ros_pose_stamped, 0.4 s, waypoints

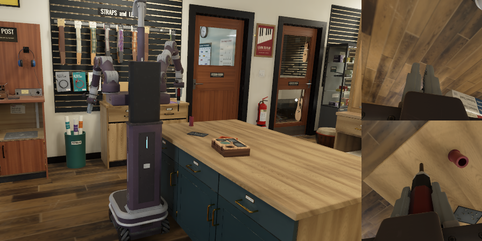R 305 -480 272, 0 0 -100, -47 -88 0, 31. L 493 285 123, -7 26 -96, -96 -29 -1, 9. Base. Camera -2068 655 554, 88 -43 -19, -43 -90 3
right_pose: {position: {x: 0.3050, y: -0.4804, z: 0.2717}, orientation: {x: 0.970, y: -0.241, z: -0.002, w: 0.000}}
right_gripper: {position: 0.0314}
left_pose: {position: {x: 0.4930, y: 0.2846, z: 0.1228}, orientation: {x: -0.795, y: 0.592, z: 0.106, w: 0.082}}
left_gripper: {position: 0.0087}
base: {forward: 0.0000, left: 0.0000, turn_left: 0.000}

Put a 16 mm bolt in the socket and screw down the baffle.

right_pose: {position: {x: 0.3059, y: -0.4810, z: 0.2722}, orientation: {x: 0.970, y: -0.241, z: -0.002, w: 0.001}}
right_gripper: {position: 0.0000}
left_pose: {position: {x: 0.4938, y: 0.2841, z: 0.1225}, orientation: {x: -0.795, y: 0.591, z: 0.105, w: 0.082}}
left_gripper: {position: 0.0093}
base: {forward: -0.0183, left: 0.0165, turn_left: -0.070}
